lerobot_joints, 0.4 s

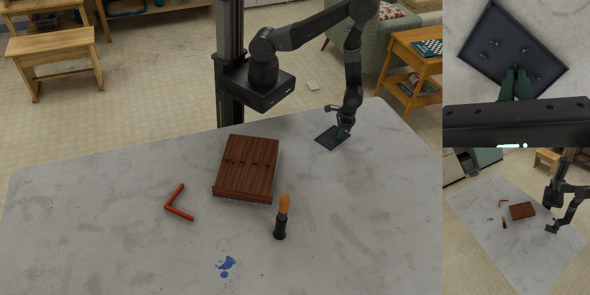R joints -20 64 100 -5 20 166, 462 68 16, -7 -5 -100, -62 79 0, 6. Torso joints 543. Base. Camera 926 -1146 1172, -50 49 -71, 72 69 -3
{"j1.pos": -19.8, "j2.pos": 63.9, "j3.pos": 100.4, "j4.pos": -4.7, "j5.pos": 20.4, "j6.pos": 166.1, "grip.pos": 5, "t1.pos": 542.6, "forward.pos": 0.0, "left.pos": 0.0, "turn_left.pos": 0.0}

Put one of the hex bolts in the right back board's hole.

{"j1.pos": -19.9, "j2.pos": 61.1, "j3.pos": 101.0, "j4.pos": -5.6, "j5.pos": 23.6, "j6.pos": 165.0, "grip.pos": 0, "t1.pos": 542.7, "forward.pos": -0.1, "left.pos": -0.1, "turn_left.pos": 0.0}
